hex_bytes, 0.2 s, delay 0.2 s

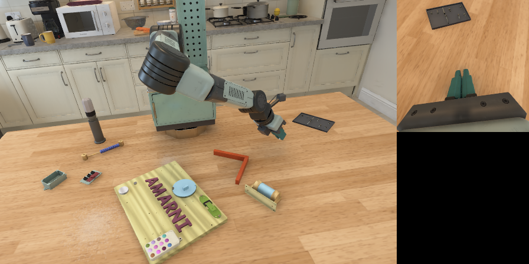R 277 524 764, 58 78 25, 57 -16 -81, 6. Camera 575, -4 54 84, 100 7 0

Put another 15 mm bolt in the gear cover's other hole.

6008BD6E17AE657868FF2
